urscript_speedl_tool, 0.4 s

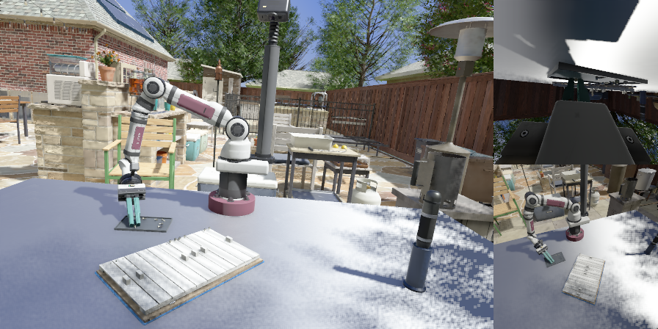R -302 379 844, 36 50 -79, 91 0 42, 6. Camera 396, 2 21 98, 100 -7 0

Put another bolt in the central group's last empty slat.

speedl(in_tool([-0.024, 0.003, -0.007, 0.02, 0.05, 0.01]), a=5)
rq_move(255)
